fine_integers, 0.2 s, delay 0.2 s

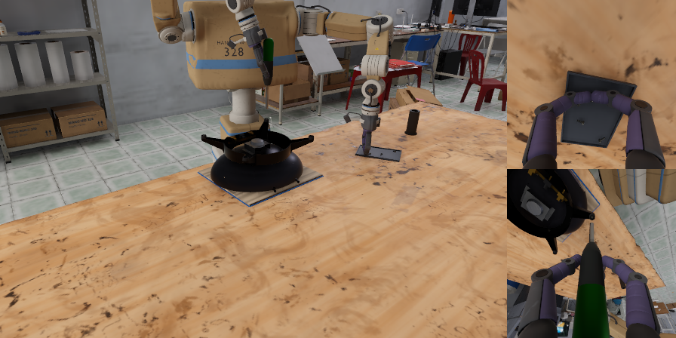R 329 -11 286, 15 33 -93, -91 42 0, 26, tips 0 -22 146, 0 21 146. L 435 327 0, 0 0 -100, -90 44 0, 0, tips 0 7 129, 0 -7 130. Base. Camera 1518 -424 542, -86 26 -43, 30 96 0
32853,-1086,28561,-15127,23741,2829,2636,0,-2158,14550,0,2137,14595,43470,32713,36,16568,-26688,5,0,0,723,12909,0,-661,12962,0,0,0

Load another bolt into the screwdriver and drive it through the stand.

33697,20,29207,-14652,24032,2740,1163,0,615,13267,0,-1678,12564,43345,32742,470,16559,-26667,-4,0,0,140,12606,0,347,12362,2,-18,-1
